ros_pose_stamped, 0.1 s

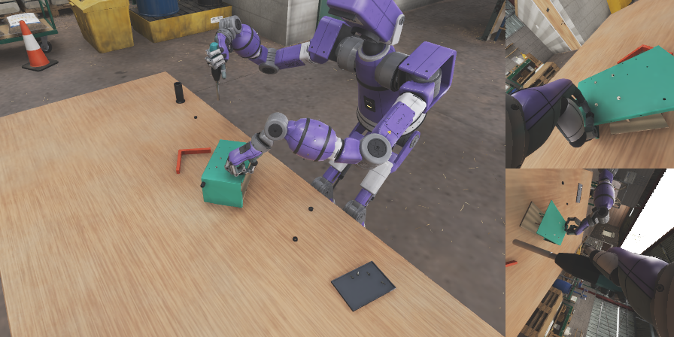R 567 -362 355, 94 -6 -34, 6 100 0, 0, tips 65 96 78, 21 36 85, 5 31 77, -12 23 56. L 649 -29 117, 3 -1 -100, -86 51 -3, 4, tips 17 -33 106, 18 -59 108, 6 -45 63, -10 -43 56. Base. Camera 1108 654 845, -46 -61 -65, -80 60 0
right_pose: {position: {x: 0.5668, y: -0.3620, z: 0.3551}, orientation: {x: 0.025, y: 0.819, z: -0.019, w: 0.574}}
right_gripper: {position: 0.0000}
right_thumb: {thumb_x: 0.0648, thumb_y: 0.0962, thumb_z: 0.0781}
right_index: {index_x: 0.0205, index_y: 0.0356, index_z: 0.0848}
right_middle: {middle_x: 0.0046, middle_y: 0.0312, middle_z: 0.0771}
right_ring: {ring_x: -0.0116, ring_y: 0.0227, ring_z: 0.0564}
left_pose: {position: {x: 0.6487, y: -0.0286, z: 0.1169}, orientation: {x: -0.497, y: 0.868, z: -0.012, w: 0.008}}
left_gripper: {position: 0.0036}
left_thumb: {thumb_x: 0.0172, thumb_y: -0.0333, thumb_z: 0.1061}
left_index: {index_x: 0.0182, index_y: -0.0591, index_z: 0.1076}
left_middle: {middle_x: 0.0062, middle_y: -0.0447, middle_z: 0.0629}
left_ring: {ring_x: -0.0101, ring_y: -0.0427, ring_z: 0.0557}
base: {forward: 0.0000, left: 0.0000, turn_left: 0.000}

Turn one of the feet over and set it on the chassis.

right_pose: {position: {x: 0.5664, y: -0.3618, z: 0.3558}, orientation: {x: 0.025, y: 0.820, z: -0.019, w: 0.571}}
right_thumb: {thumb_x: 0.0642, thumb_y: 0.0955, thumb_z: 0.0796}
right_index: {index_x: 0.0210, index_y: 0.0353, index_z: 0.0756}
right_middle: {middle_x: 0.0048, middle_y: 0.0327, middle_z: 0.0688}
right_ring: {ring_x: -0.0113, ring_y: 0.0272, ring_z: 0.0508}
left_gripper: {position: 0.0049}
left_thumb: {thumb_x: 0.0172, thumb_y: -0.0318, thumb_z: 0.1061}
left_index: {index_x: 0.0182, index_y: -0.0602, index_z: 0.1077}
left_middle: {middle_x: 0.0062, middle_y: -0.0446, middle_z: 0.0627}
left_ring: {ring_x: -0.0101, ring_y: -0.0427, ring_z: 0.0556}
